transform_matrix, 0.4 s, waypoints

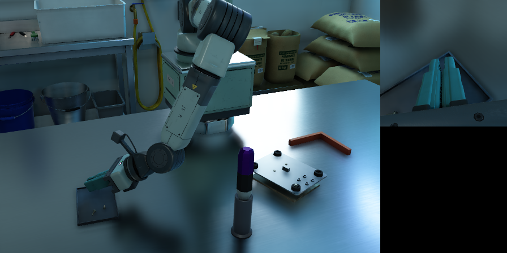R 299 -438 794, -46 -75 -46, -85 52 0, 6. Camera 1160 -483 1364, -84 30 -44, 34 94 -1
matrix: -0.242 -0.853 -0.463 0.299 -0.397 0.523 -0.755 -0.438 0.886 0.001 -0.465 0.794; gripper: 0.006

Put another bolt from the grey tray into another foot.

matrix: -0.531 -0.720 -0.447 0.317 -0.551 0.694 -0.464 -0.319 0.644 0.000 -0.765 0.821; gripper: 0.000
